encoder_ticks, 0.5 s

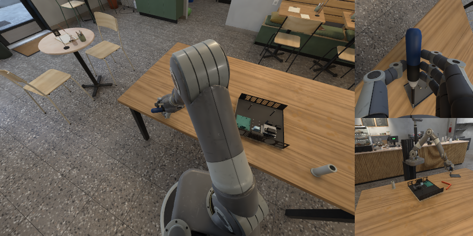R joints -47 36 -19 115 82 31 -85, 540 382 61, 23 49 -84, 82 36 44, 26, tips 0 -26 176, 30 22 177, 0 23 178, -30 24 178. Torso joints 691. Base. Head 12 56. Camera 10 172 788, 55 12 -83, 21 -98 0
1519,2456,1834,3360,2980,2403,1079,26,0,-26,176,30,22,177,0,23,178,-30,24,178,691,0,0,2048,2184,2685

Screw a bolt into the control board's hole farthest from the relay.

1536,2461,1836,3359,2976,2421,1062,11,0,-3,167,30,9,173,0,11,174,-30,9,173,691,0,0,2048,2184,2685
